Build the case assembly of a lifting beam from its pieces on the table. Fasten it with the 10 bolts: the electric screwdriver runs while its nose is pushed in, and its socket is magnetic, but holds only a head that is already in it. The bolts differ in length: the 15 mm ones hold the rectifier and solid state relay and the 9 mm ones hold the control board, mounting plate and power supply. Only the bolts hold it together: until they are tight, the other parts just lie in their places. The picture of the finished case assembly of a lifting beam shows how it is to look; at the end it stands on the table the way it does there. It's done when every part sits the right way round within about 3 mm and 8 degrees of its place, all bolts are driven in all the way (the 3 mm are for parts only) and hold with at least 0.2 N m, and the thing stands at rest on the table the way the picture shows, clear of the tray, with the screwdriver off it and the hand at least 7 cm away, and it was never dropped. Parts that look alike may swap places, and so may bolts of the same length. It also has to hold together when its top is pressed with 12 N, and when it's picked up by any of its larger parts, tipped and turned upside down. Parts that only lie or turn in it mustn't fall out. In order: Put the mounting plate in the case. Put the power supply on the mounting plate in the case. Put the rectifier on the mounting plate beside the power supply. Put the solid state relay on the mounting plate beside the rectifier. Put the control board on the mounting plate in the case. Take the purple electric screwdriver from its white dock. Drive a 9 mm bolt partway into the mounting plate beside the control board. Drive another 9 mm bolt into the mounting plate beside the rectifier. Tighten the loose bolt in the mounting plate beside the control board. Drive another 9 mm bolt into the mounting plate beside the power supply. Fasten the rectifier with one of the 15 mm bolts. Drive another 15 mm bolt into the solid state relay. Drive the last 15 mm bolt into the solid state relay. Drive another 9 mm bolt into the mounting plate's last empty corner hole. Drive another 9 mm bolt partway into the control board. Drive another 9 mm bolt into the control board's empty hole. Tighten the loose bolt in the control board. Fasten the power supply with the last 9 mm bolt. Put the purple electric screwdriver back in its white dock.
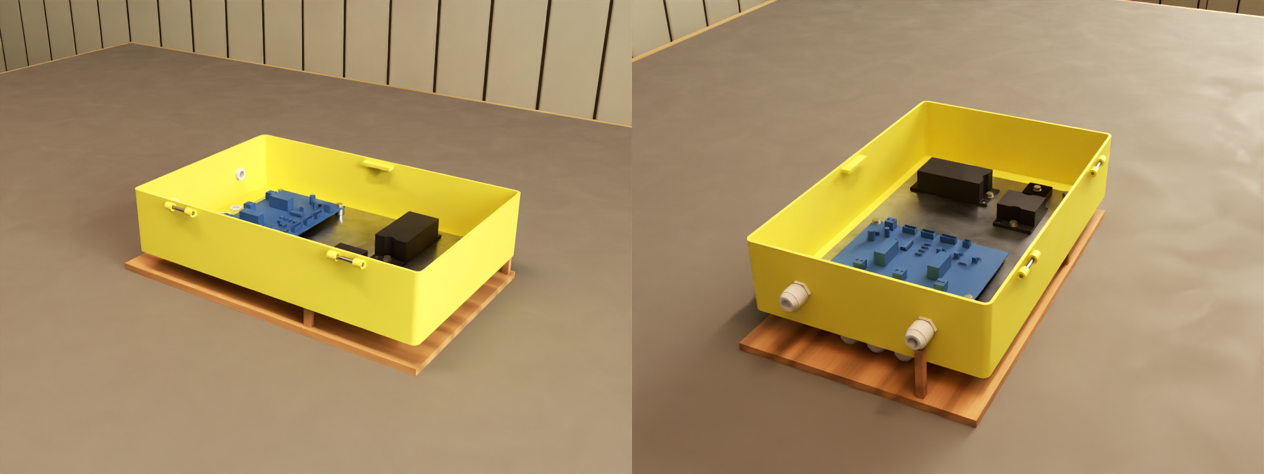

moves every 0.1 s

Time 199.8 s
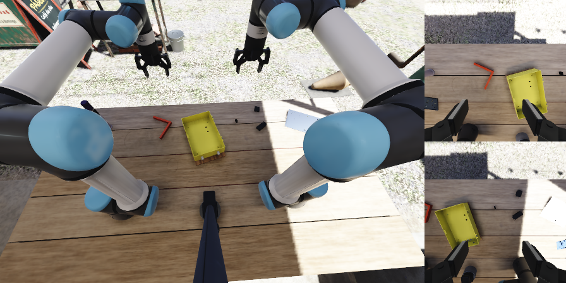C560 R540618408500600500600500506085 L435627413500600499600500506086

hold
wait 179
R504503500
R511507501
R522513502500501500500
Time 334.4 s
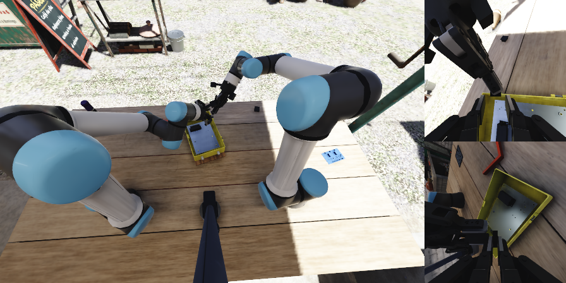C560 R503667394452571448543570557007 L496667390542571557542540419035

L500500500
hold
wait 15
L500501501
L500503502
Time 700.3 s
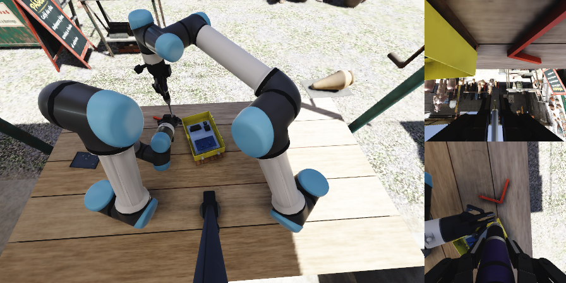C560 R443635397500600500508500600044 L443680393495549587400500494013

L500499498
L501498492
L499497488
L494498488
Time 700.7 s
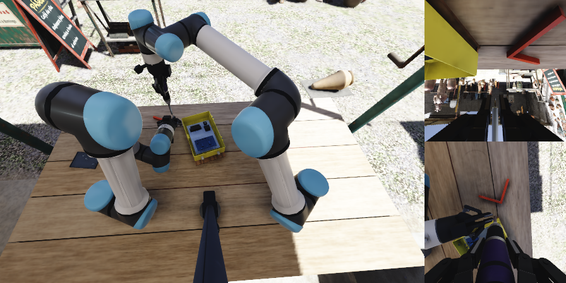C560 R443635397500600500508500600044 L443679390495549587400500494013

R501498500 L486500492499499500500
R502495500 L474503495497497500500
R505493499 L463506498494493499500
R513496499 L454509499489488498500
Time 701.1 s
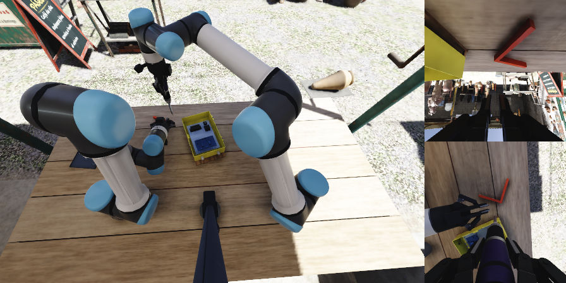C560 R444634397500600500508500600044 L432680388491553584401500489013

R523502499 L449509498484483497500
R535507498 L448508493481480495500
R543509497 L450507488480478494500
R549511498 L450507485480477492500
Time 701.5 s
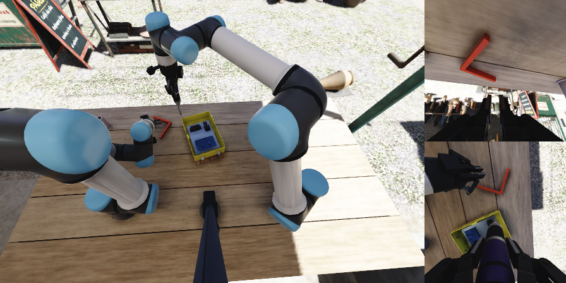C560 R458637397499600500508500600044 L410684386475573563407501462013

R550513498500500499500 L450507482481476490497
R550514498 L452506478482476487500
R547515497 L454505476483475486500
R542516497 L456505476485474485500
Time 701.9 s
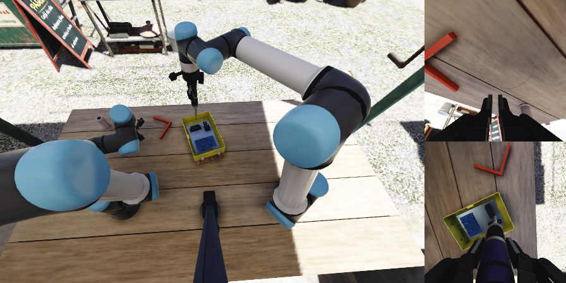C560 R479644396499600500509500600044 L389688377474591532427504432010

R534518498 L456505476487474483500
R522518499 L455505476488474482500
R511517500 L455506475489473481500
R503516500 L457507474491473481500
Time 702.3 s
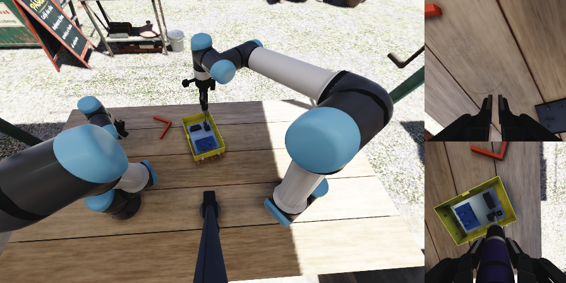C560 R490652395500600500509500600044 L370690366493599509460506409010

R500514500 L458508472493472480500
R499507500 L460508470495472480500
L462509469496472479500
L464509468498472480500
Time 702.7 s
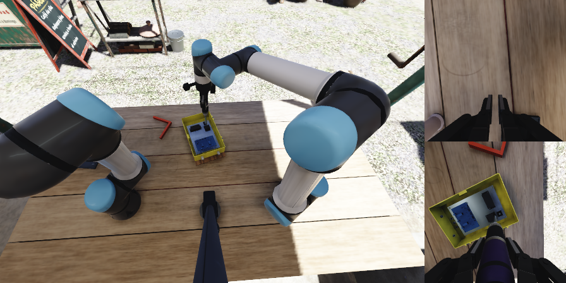C560 R490656395500600500508500600044 L352694353522597505503505400010

R500498500 L465510468499475482500
L466511467500480486500
L470511469500486490500
L476510476500493495500
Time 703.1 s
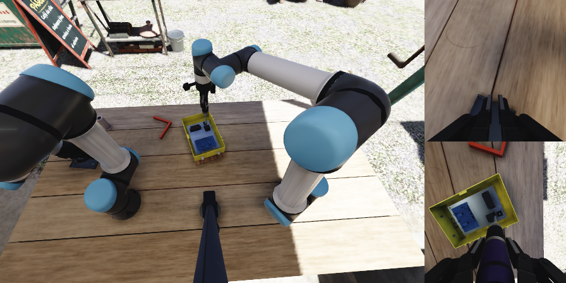C560 R490656395500600500508500600044 L338698339540590516534501406010

L484510485
L492511493
L498511498
hold
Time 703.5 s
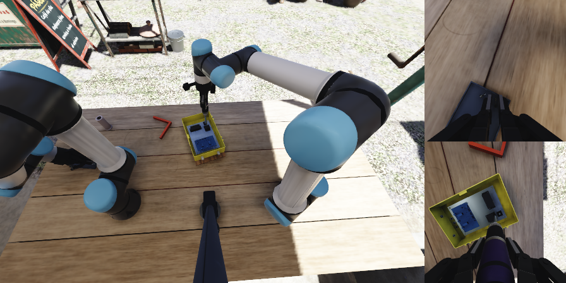C560 R490656395500600500508500600044 L334703335541590517536501407010

L500502500
hold
hold
hold
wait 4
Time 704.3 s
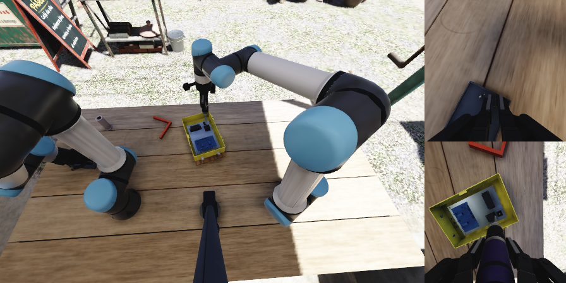C560 R490656395500600500508500600044 L334703335541590516536501407010

hold
hold
hold
hold
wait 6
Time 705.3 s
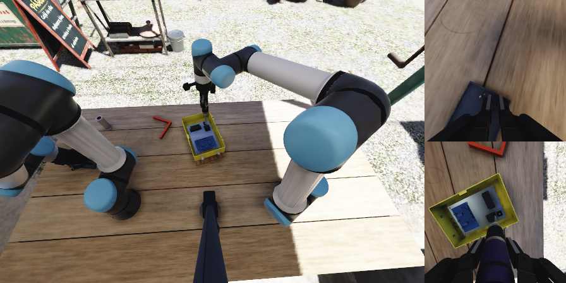C560 R490656395500600500508500600044 L334703335541590516536501407010

hold
hold
hold
hold
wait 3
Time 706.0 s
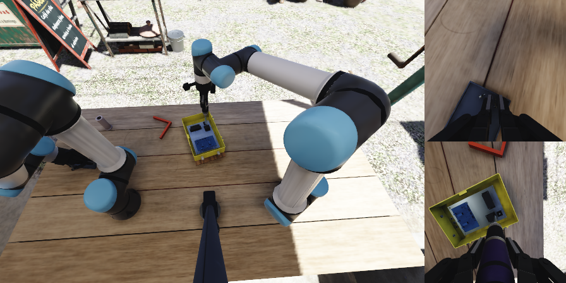C560 R490656395500600500508500600044 L334703335541590516536501407010

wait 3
R500500500
R500502499
R500503499
R500502500
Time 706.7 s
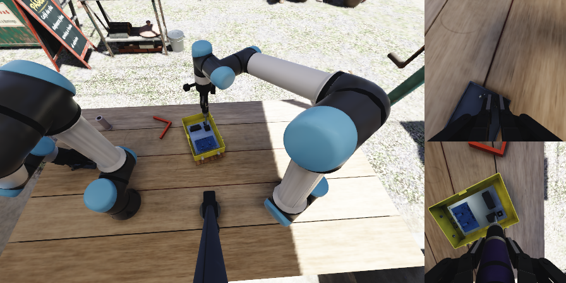C560 R490657395500600500508500600044 L334703335541590516536501407010

R500502501
R500502500
R500502500
R500503500
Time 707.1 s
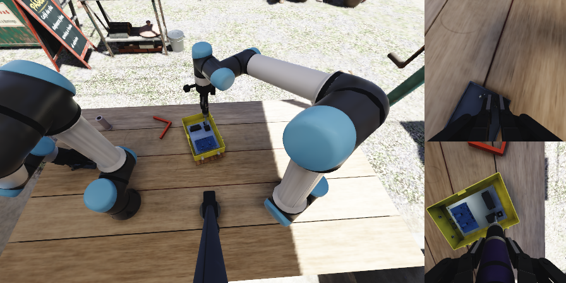C560 R490659395500600500508500600044 L334703335541590516536501407010

R500504500
R500504500
R500502500
R500499500
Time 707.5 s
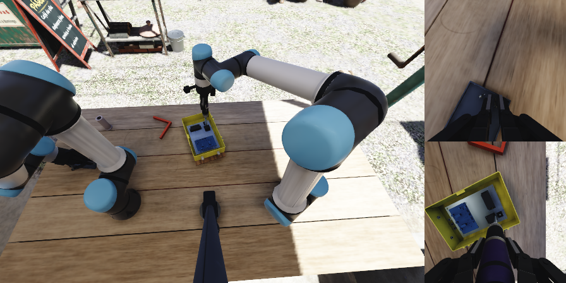C560 R490660395500600500508500600044 L334703335541590516536501407010

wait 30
L500501500
R501500500 L500504500
R502500500 L500507500
L500507500
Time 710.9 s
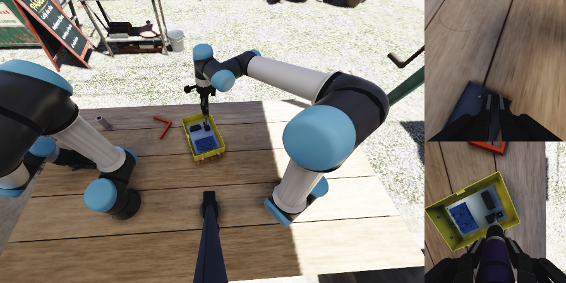C560 R490660395499600500508500600044 L334705335541590516536501407010

R501501501 L500507500
R499501502 L500506500
L501504500
R498501500 L501503500
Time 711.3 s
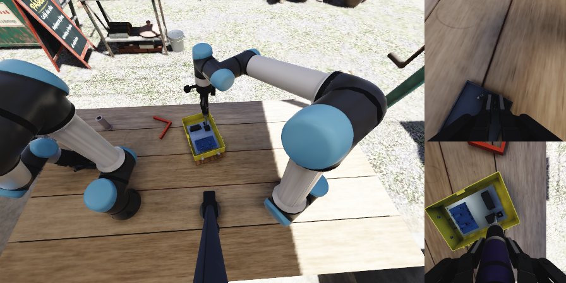C560 R490660395500600499509501600044 L334707335541590516536501407010

R498501499 L500503500
R499501498
R500501498 L500501500
R501501498 L500501500
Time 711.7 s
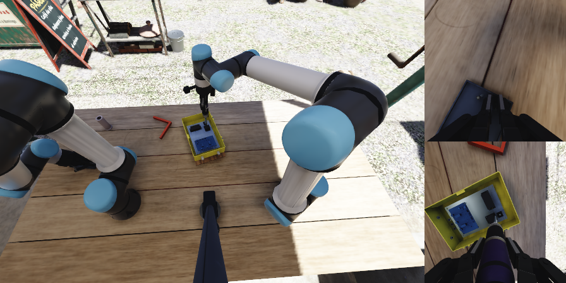C560 R490660395500600500508499600044 L334708335541590516536501407010

R502501498
R502501500
R501501501
R500501501
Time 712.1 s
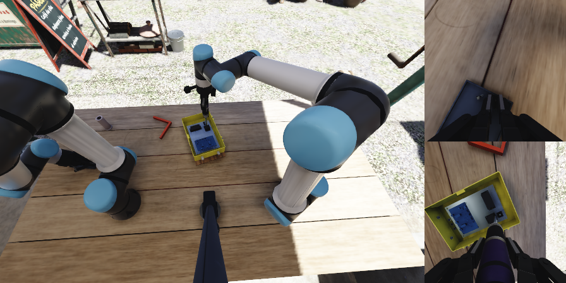C560 R490660395499600500509500600044 L334708335541590516536501407010

hold
R500500500
hold
hold
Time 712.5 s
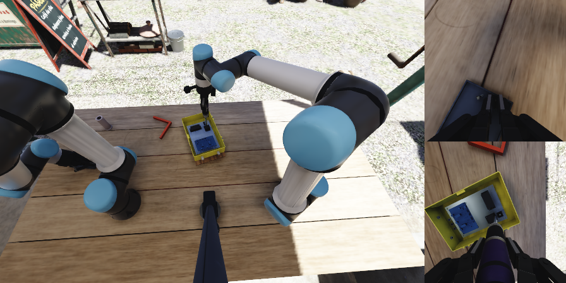C560 R490660395500600500508500600044 L334708335541590516536501407010

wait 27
R500501500 L500501500500500500490
R500502500 L500501500500500499500
R500504500 L499501500501500498500
R500505500 L500501500
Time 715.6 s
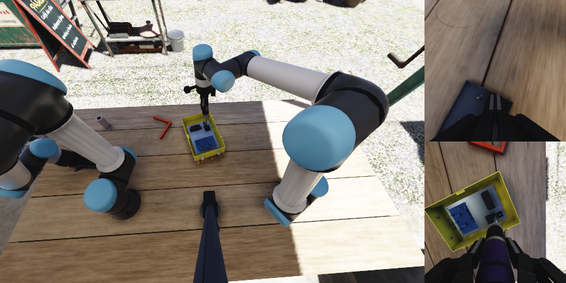C560 R490661395500600500508500600044 L334708335542589516536500407002

R500506500
hold
hold
L500498500
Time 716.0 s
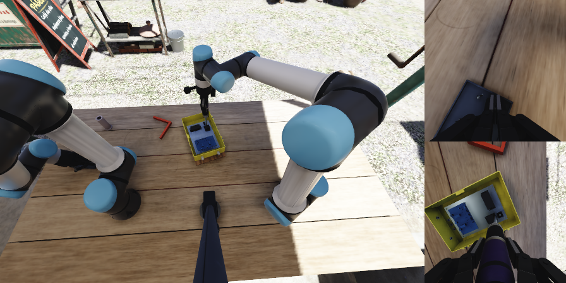C560 R490661395500600500508500600044 L334708335542589517536501407002

R500504500 L500495500
L500493500
L500493500
R501504499 L500495500
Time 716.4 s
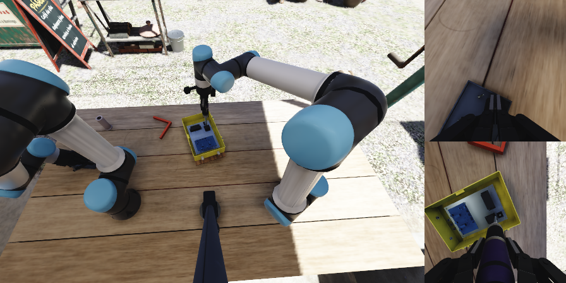C560 R490661395500600500508500600044 L334705335542589517536501407002

hold
R500504500
hold
R500504500
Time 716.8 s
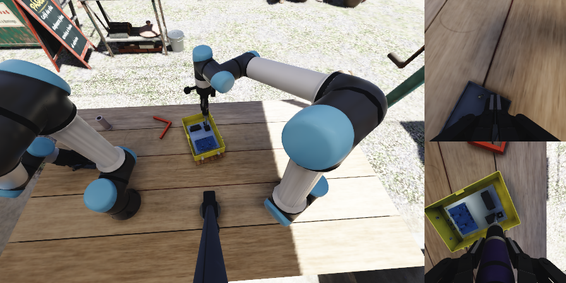C560 R490662395500600500508500600044 L334705335543589517536501407002

hold
R501505500
hold
hold
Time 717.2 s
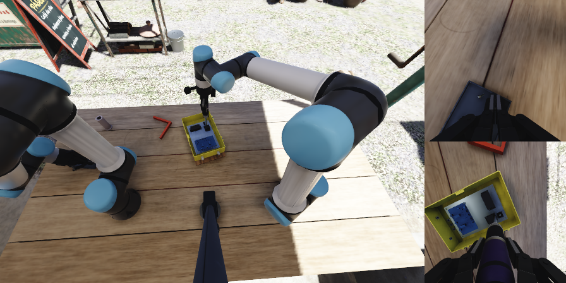C560 R490662395500600500508500600044 L334705335542589517536501407002

hold
hold
hold
R500505499
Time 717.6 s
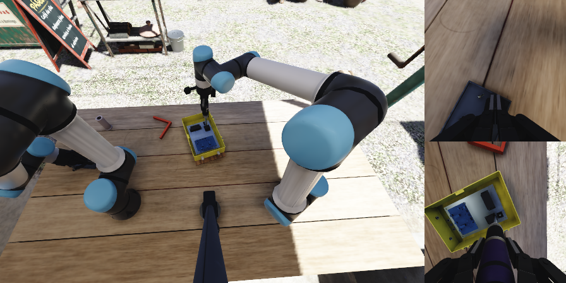C560 R490662395500600500508500600044 L334705335542589517536501407002

hold
hold
hold
hold
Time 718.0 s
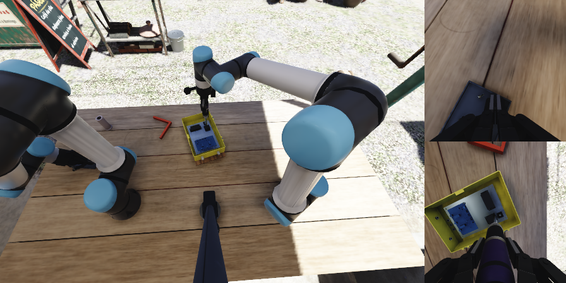C560 R490662395500600500508500600044 L334705335542589517536501407002

R501505500
hold
hold
hold
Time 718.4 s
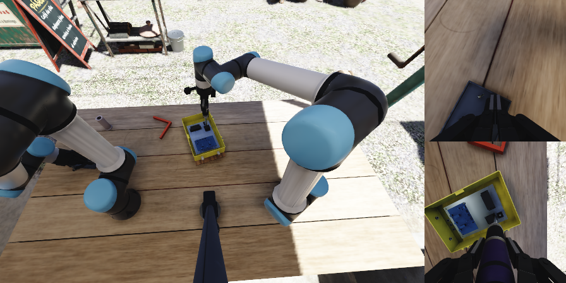C560 R490662395499600500508500600044 L334705335542589517536501407002

hold
hold
R500505500
hold
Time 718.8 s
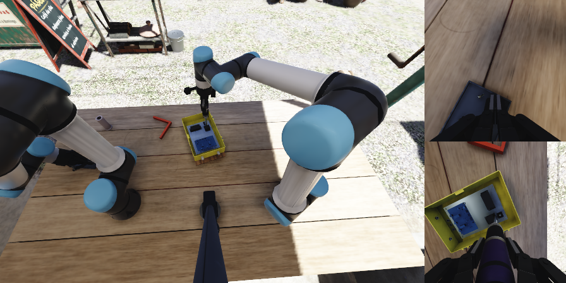C560 R490662395500600500508500600044 L334705335542589517536501407002

hold
hold
hold
hold
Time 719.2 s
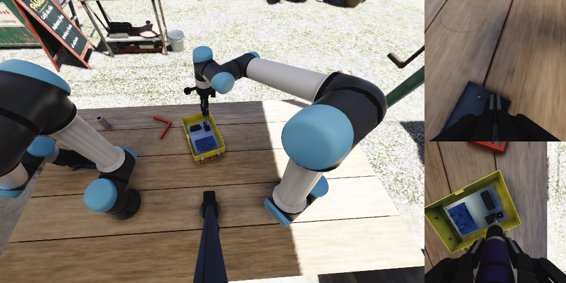C560 R490662395500600500508500600044 L334705335542589517536501407002

hold
hold
hold
hold
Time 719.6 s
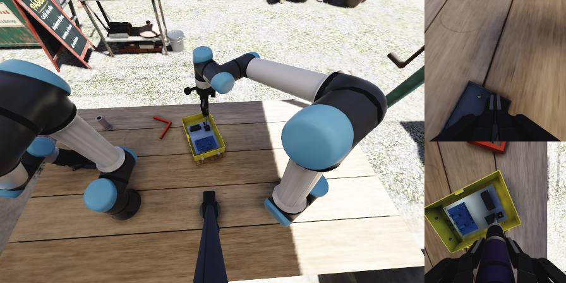C560 R490663395500600500508500600044 L334705335542589517536501407002

hold
hold
R500504500
hold
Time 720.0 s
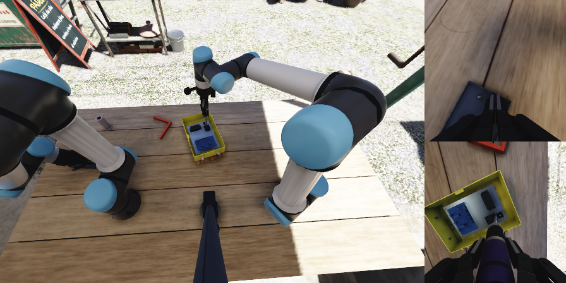C560 R490663395500600500507500600044 L334705335542589517536501407002

R501504500
hold
hold
hold
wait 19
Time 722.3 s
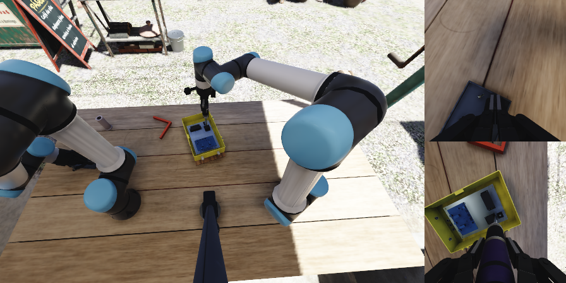C560 R490663395500600500508500600044 L334705335542589517536501407002

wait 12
L501497501
L502492501
L507489503
L515489506500502501500
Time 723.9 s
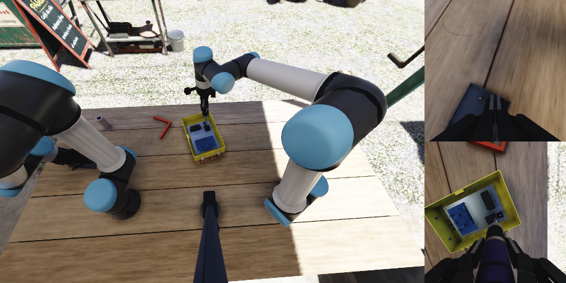C560 R490663395500600500508500600044 L335702336542589517536501407002

L525488510499507504500
L535486513497513507500
L541485516497520511500
L542485517497526515500
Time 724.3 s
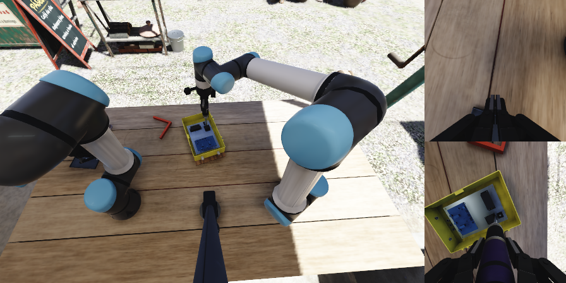C560 R490663395500600500508500600044 L349696341534594507517501401002

L543486517498530518500
L542485517499531519500
L542485517501530519500
L543485518503530519500
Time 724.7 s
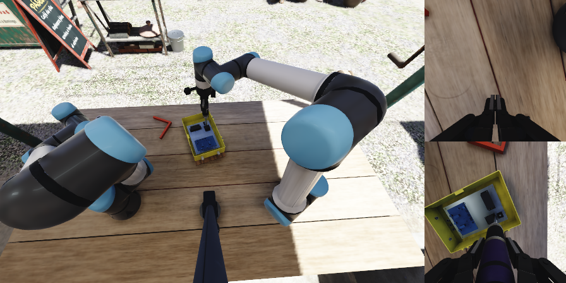C560 R490663395500600500508500600044 L368690349506600495472497404002

L543485518504529519500
L543484518506529519500
L543485519507528518500
L544485520509527517500
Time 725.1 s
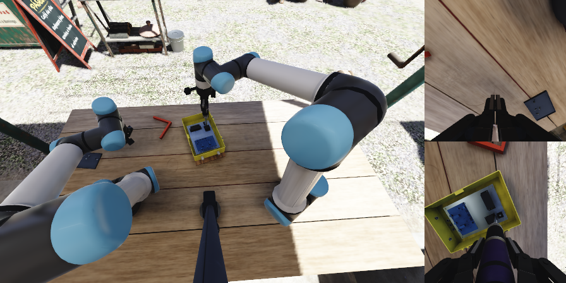C560 R490663395500600500508500600044 L386683357476597507435489425002

R500499500 L544486519511526515500
R500491500 L545486520512526515500
R500481500 L545486520513525514500
R499473500 L545486520515525512500
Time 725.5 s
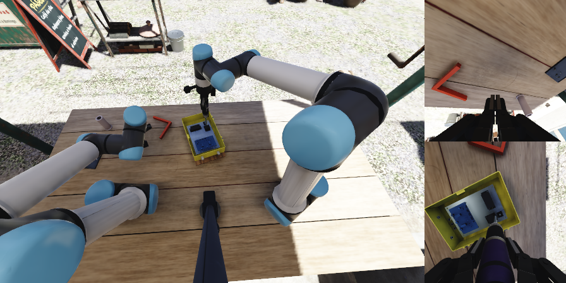C560 R490659395500600500508500600044 L406676365462586535414481452002

R492468498 L545485520516524511500
R483466497 L545486520517523509500
R472466495 L545486520517522507500
R464468492 L545486520517521505500
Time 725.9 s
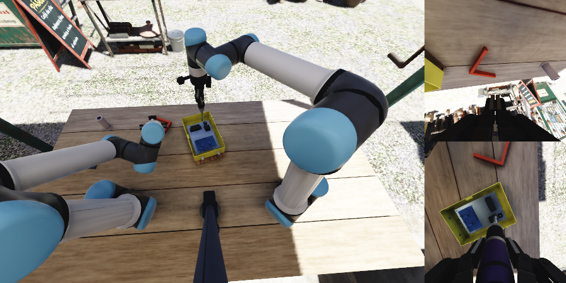C560 R483645394500600500508500600044 L426669374468568566405477479002

R459471491 L540490518515517503500
R456472491 L534494516511512501500
R456473491 L525500512506507500500
R456473491 L515506508503504500500
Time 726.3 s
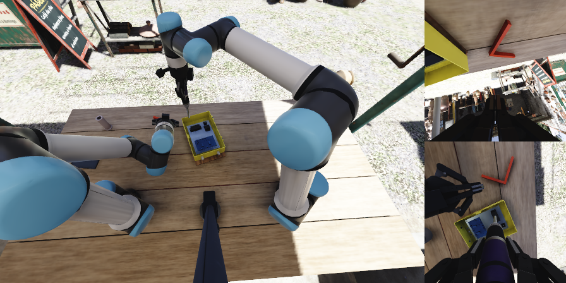C560 R465632389501600500509500600044 L441666380480556581403476492002

R457475491 L507511505
R460477492 L502514503501501500500
R467482493 L500511502
R476488495 L499505501
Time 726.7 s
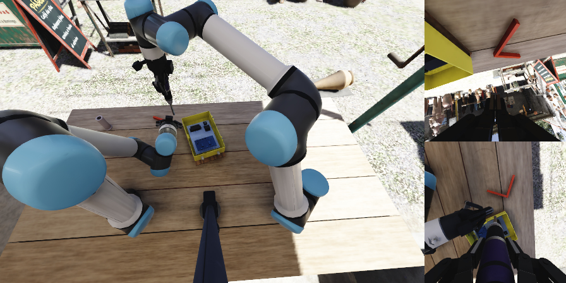C560 R448623386501600500508500600044 L443671381481554582403476494002

R485496497
R493504499
R497505500
hold
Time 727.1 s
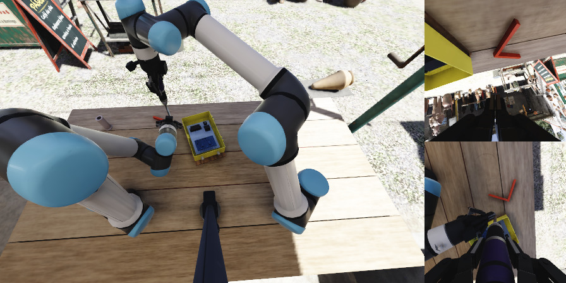C560 R443623385500600500508500600044 L443671381481554582403476494002

hold
hold
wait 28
R500500500
R499502500
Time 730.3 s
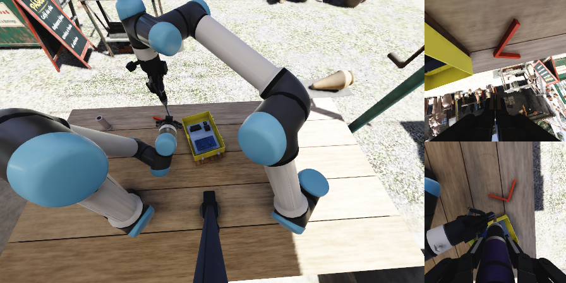C560 R443624385500600500508500600044 L443671381481554582403476494002

R498503500
R499504500
R500503500
R500502500
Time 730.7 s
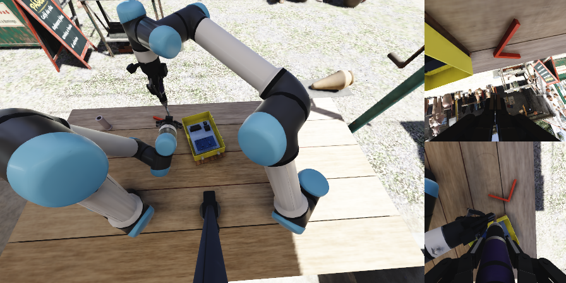C560 R443626385500600500508500600044 L443671381481554582403476494002

R500501500 L500499500
R500501500
R500501500
R500501500 L500500500
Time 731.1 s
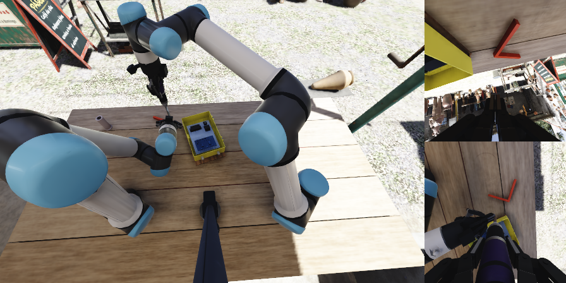C560 R443626385500600500508500600044 L443671381481554582403476494002

R500499500 L500499500
R500498500
hold
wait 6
R500500499
